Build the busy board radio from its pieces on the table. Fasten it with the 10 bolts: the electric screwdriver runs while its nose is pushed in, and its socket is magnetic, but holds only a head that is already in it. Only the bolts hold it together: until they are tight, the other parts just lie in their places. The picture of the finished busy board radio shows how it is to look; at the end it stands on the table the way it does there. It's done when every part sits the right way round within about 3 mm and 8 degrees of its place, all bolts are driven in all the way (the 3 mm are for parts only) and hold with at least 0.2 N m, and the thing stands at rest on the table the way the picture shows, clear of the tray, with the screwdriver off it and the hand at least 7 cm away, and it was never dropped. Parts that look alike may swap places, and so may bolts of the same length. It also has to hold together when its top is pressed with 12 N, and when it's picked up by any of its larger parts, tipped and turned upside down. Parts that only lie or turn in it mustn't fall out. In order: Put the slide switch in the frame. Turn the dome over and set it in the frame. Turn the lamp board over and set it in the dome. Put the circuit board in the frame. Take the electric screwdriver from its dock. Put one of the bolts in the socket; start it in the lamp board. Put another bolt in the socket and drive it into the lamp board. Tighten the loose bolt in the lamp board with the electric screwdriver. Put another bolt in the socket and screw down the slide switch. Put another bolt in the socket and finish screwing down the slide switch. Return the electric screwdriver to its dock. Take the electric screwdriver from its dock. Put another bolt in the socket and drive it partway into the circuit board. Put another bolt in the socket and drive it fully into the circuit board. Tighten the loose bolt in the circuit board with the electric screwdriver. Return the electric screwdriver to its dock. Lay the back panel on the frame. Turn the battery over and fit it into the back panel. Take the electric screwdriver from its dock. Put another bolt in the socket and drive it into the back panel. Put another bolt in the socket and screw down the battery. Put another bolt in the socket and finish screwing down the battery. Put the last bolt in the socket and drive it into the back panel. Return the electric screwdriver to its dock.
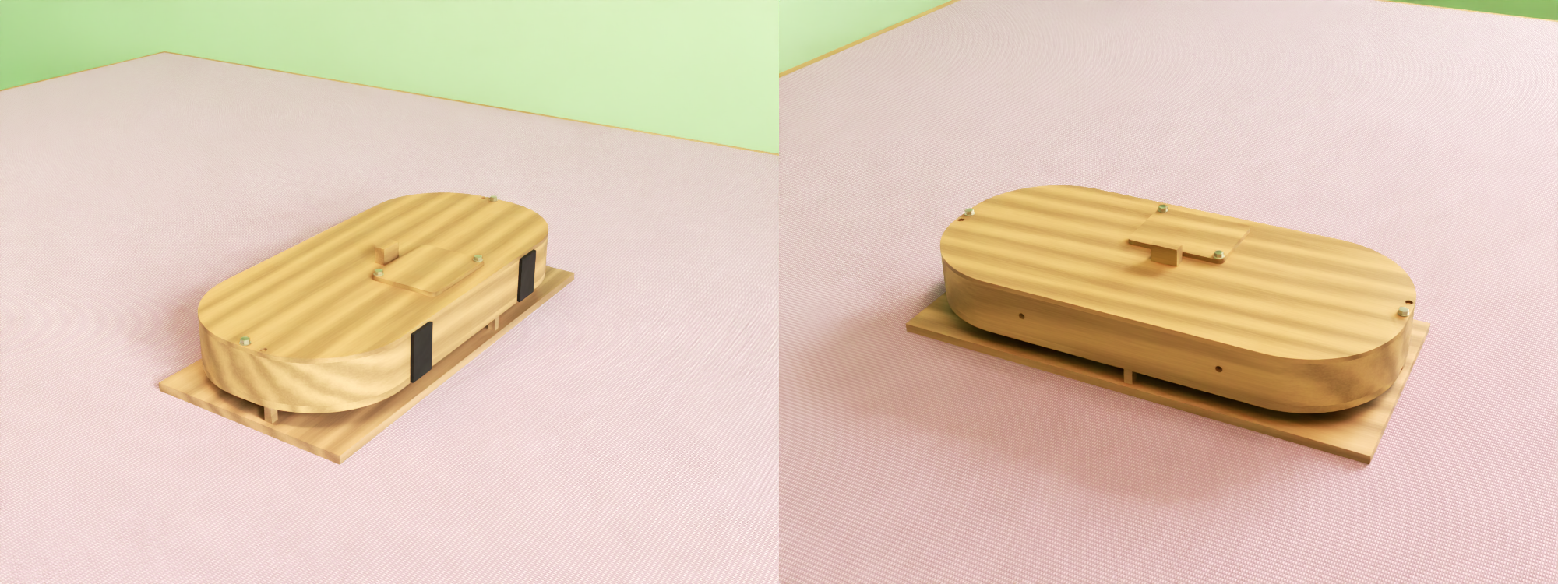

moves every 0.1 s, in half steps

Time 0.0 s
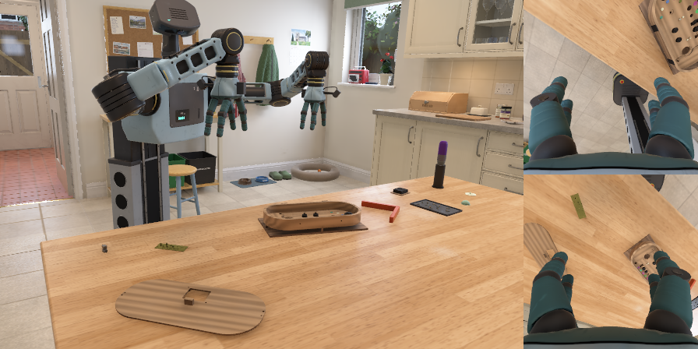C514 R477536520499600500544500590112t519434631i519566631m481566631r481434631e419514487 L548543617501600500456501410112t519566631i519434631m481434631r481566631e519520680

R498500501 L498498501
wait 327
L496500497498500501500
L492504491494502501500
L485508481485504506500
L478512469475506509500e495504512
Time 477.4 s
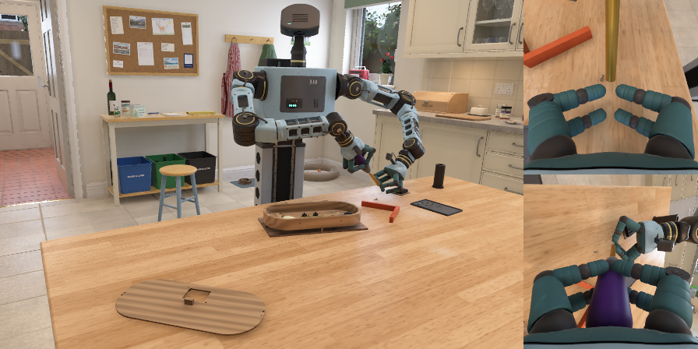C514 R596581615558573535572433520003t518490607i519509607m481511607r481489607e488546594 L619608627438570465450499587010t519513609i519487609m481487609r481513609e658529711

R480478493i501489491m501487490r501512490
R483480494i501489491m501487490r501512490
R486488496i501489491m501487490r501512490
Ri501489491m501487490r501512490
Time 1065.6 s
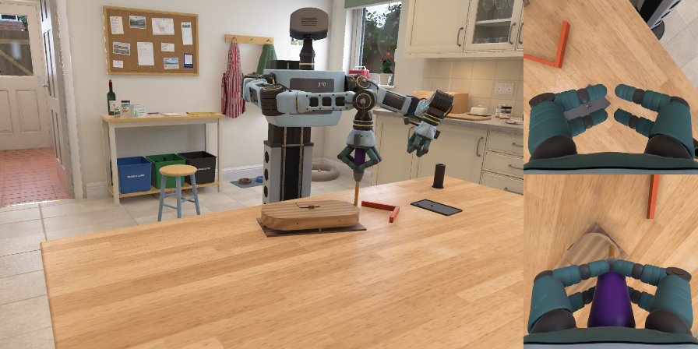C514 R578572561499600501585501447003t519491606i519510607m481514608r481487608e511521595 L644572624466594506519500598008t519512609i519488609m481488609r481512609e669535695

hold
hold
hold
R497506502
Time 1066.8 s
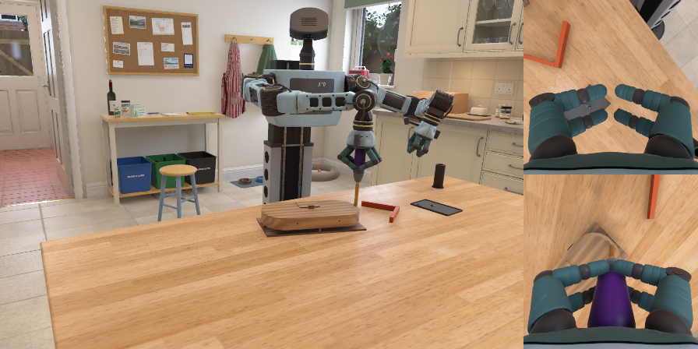C514 R578573561499600501585501448003t519491606i519510607m481514608r481487608e511521595 L644572623466594506519500598008t519512609i519488609m481488609r481512609e669535695

hold
hold
hold
hold
hold
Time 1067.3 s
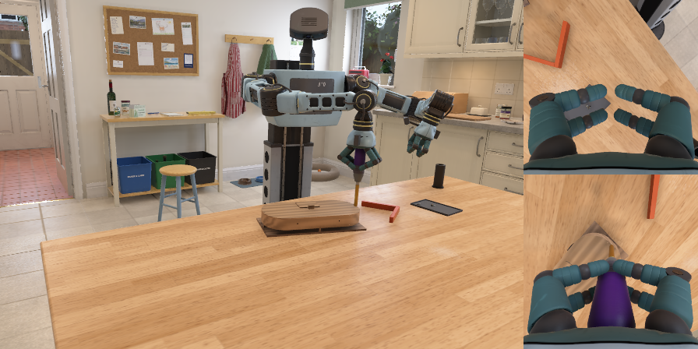C514 R578573561499600501585501448003t519491606i519510607m481514608r481487608e511521595 L644572624466594506519500598008t519512609i519488609m481488609r481512609e669535695

Re519566517
hold
R495504503
R491500500500500496500
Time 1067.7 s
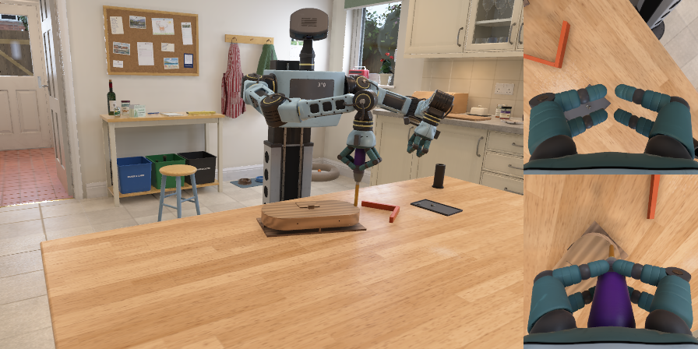C514 R578573561499600502585501448003t519491606i519510607m481514608r481487608e513529597 L644572623466594506519500598008t519512609i519488609m481488609r481512609e669536695

R478500501501500481500
R461504499501500465500
R449508499504502454500
R445512496505502451500
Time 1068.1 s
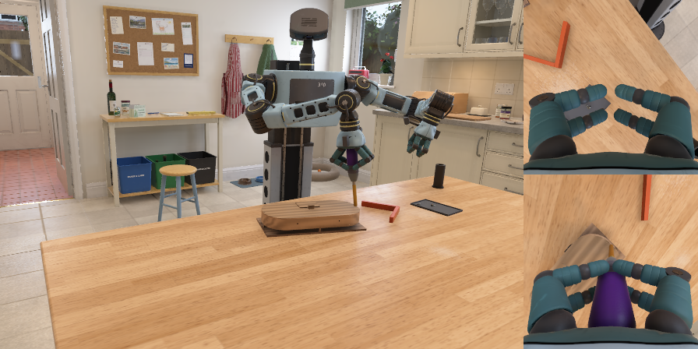C514 R573573560519598502584485448003t519491606i519510607m481514608r481487608e501535596 L644572623466594506519500598008t519512609i519488609m481488609r481512609e669536695

R445516496505500451500
R446520498503500452500
R444522499502500451500
R450522501502502455500
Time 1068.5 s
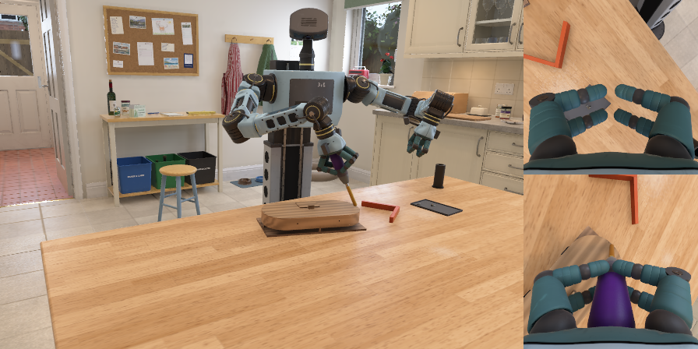C514 R564575560546589504576462448002t519491606i519510606m481514608r481487608e482544600 L644572623465594506519500598008t519512609i519488609m481488609r481512609e669536695

R463514500
R479502500502500487500i500489490
R489492501
R492488502
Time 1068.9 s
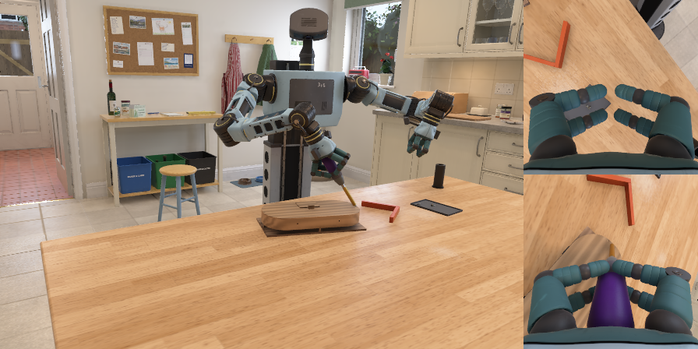C514 R561576559554584504573456447002t519491606i519509606m481514608r481487608e474548603 L644572623466594506519500598008t519512609i519488609m481488609r481512609e669536695

R494488501
hold
hold
hold
hold
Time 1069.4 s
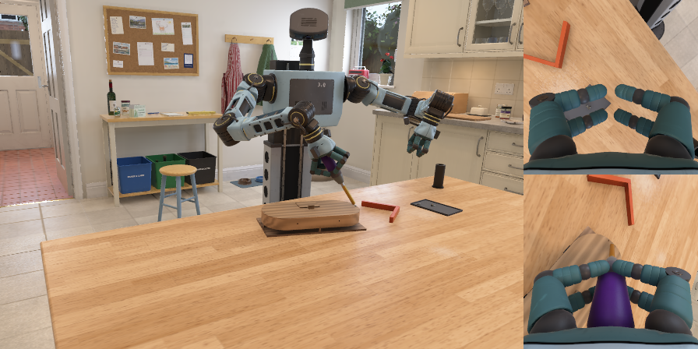C514 R561575559554584504573456447002t519491606i519509606m481514608r481487608e474547603 L644572623466594506519500598008t519512609i519488609m481488609r481512609e669536695

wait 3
R499494503499500503500
R503490505498500505500
R510480506499500514500
R522474506498500524500
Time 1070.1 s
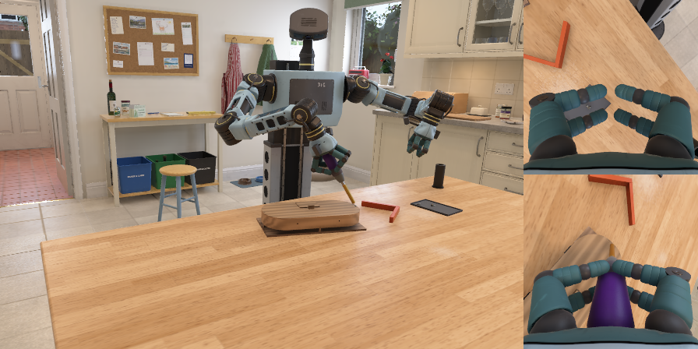C514 R561574560551586504574459447002t519491606i519509606m481514608r481487608e475546602 L644572623466594506519500598008t519512609i519488609m481488609r481512609e669536695

R538472506497500536500
R551470508497500543500
R557472507498500549500
R557470507498500549500
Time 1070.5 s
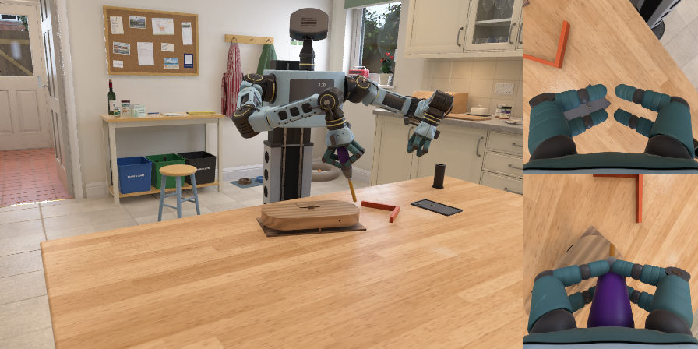C514 R570570561526597504583480448002t519491606i519509606m481514608r481487608e490539597 L644572623466594506519500598008t519512609i519488609m481488609r481512609e669536695

R552462507496500546500
R546450509496500541500
R534440508495500532500
R524438505497500523500
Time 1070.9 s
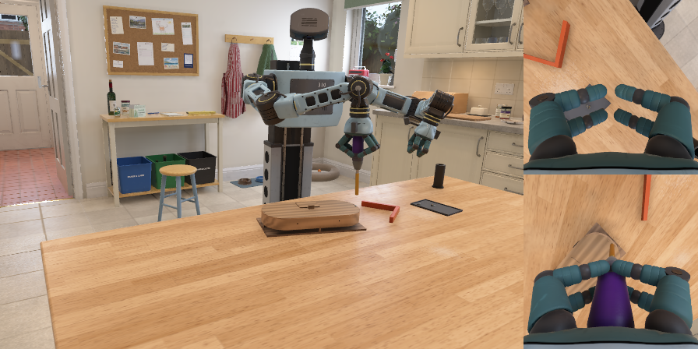C514 R577562561502600502585499448002t519491606i519509606m481514608r481487608e509527595 L644573623466594506519500598008t519512609i519488609m481488609r481512609e669536695

R511444503
R504456503
R499474503
hold
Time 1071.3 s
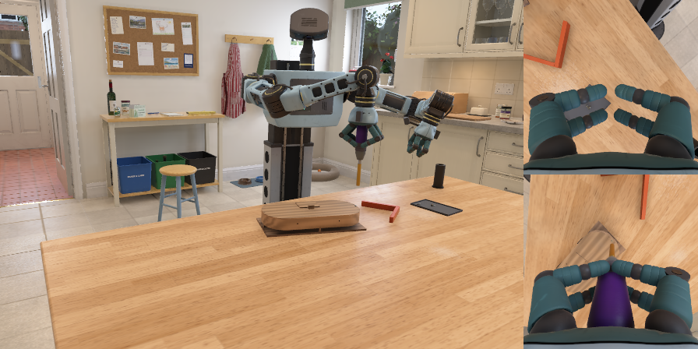C514 R578555561499600501585501448001t519491606i519509606m481514608r481487608e515522596 L644572623466594506519500598008t519512609i519488609m481488609r481512609e669536695

hold
hold
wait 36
Lt500495500i500505500m500505500r500495500
L501506497501498497500
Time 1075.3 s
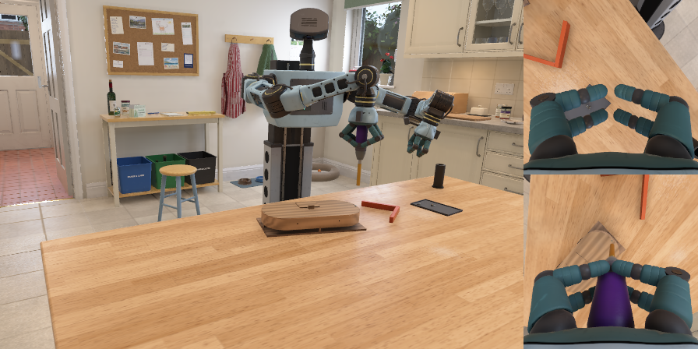C514 R578555561499600501585501448001t519491606i519509606m481514608r481487608e515522596 L644573623466594506519500598004t519510609i519490609m481490609r481510609e669536695

L505516493501494493500t500495500i500505500m500505500
L515536482502488487500t500495500i500505500m500505500r500495500
L527556471503484480500t500498498i500503498m500503498r500497498
L540578461503478473500t500494496i500508494m500508494r500492494
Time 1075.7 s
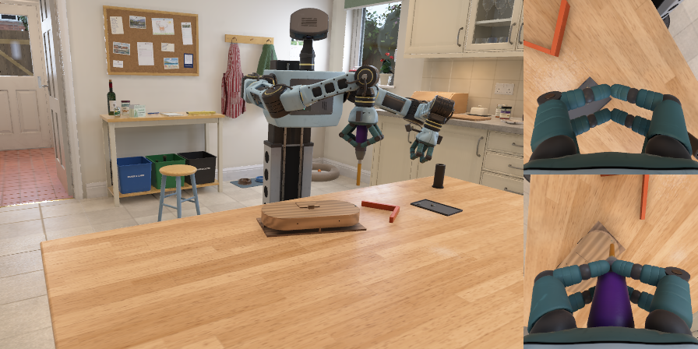C514 R578555562499600501585501448001t519491606i519509606m481514608r481487608e515522596 L648579620472596506512498599000t519506609i519493609m481494609r481507609e668538693

L552596454502472467500t500491492i500513489m500513489r500487489
L557606447498468464500t500490492i500515488m500515488r500485488
L556608445497468463500
R497496502 L549598449496470464500i500513489m500513489
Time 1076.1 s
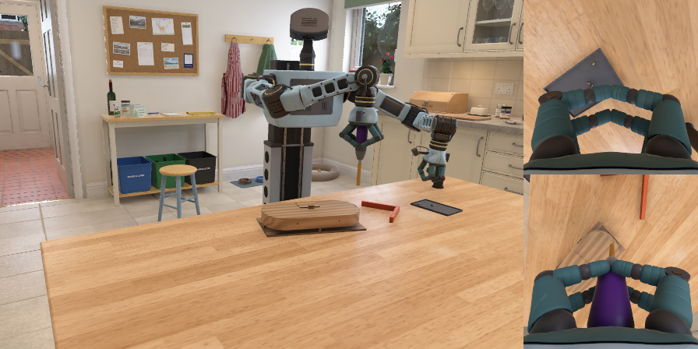C514 R578555561499600501585501448001t519491606i519509606m481514608r481487608e515522596 L657595612488599504496496600000t519505608i519495608m481495608r481505608e665544686

L540586457496474468500i500513489r500487489
L531564469495480475500
L522542478495486482500
L512522489
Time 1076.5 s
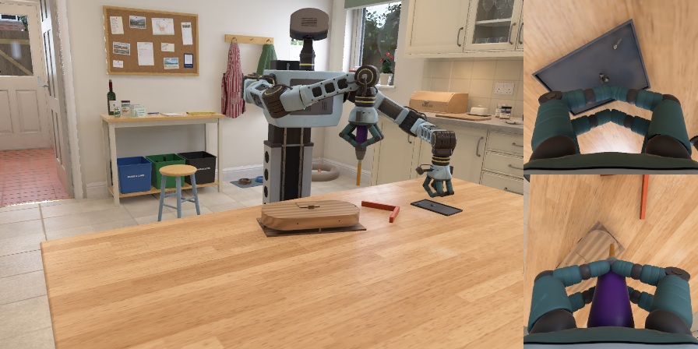C514 R578555561499600501585501448001t519491606i519509606m481514608r481487608e515522596 L664608605502600502482499598000t519505608i519495608m481495608r481505608e661548681

hold
hold
hold
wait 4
L498502501
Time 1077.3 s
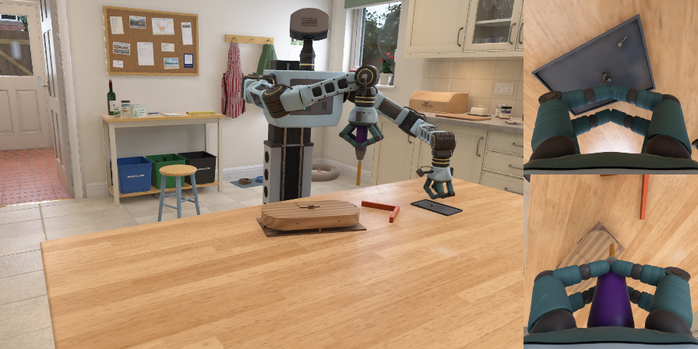C514 R578555561499600501585501448001t519491606i519509606m481514608r481487608e515522596 L664609604505600500481500598000t519505608i519495608m481495608r481505608e661548681

L497506502
L496512500
L496516500
L497516499
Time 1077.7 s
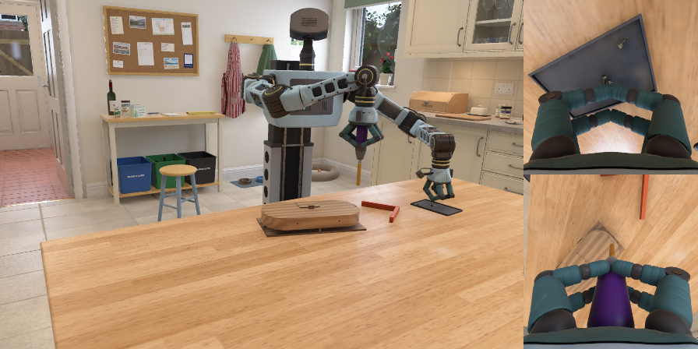C514 R578555561499600501585501448001t519491606i519509606m481514608r481487608e515522596 L664611604505600501481500598000t519505608i519495608m481495608r481505608e661549680

L497514499
hold
hold
hold
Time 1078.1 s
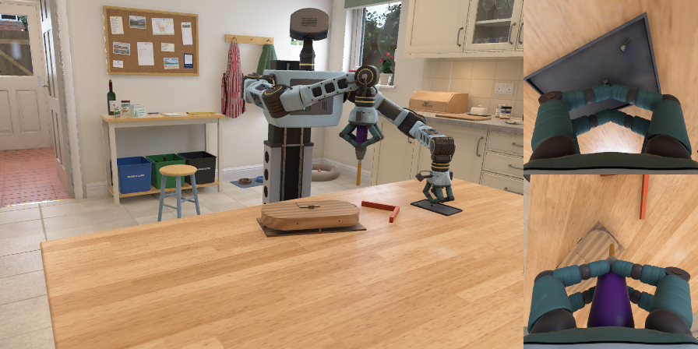C514 R578555561499600501585501448001t519491606i519509606m481514608r481487608e515522596 L664613604505600501481500598000t519505608i519495608m481495608r481505608e660550680

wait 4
L498500501
L498502501
L498504501
L498504501
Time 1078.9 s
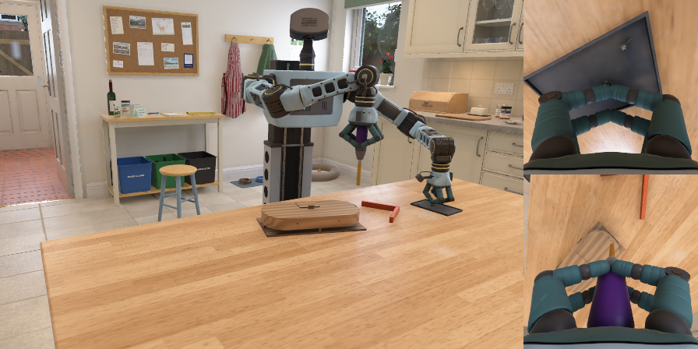C514 R578555561499600501585501448001t519491606i519509606m481514608r481487608e515522596 L664614604505600501481500598000t519505608i519495608m481495608r481505608e660550680

L498504501
L498504501t500492493
hold
L498498501t500492494
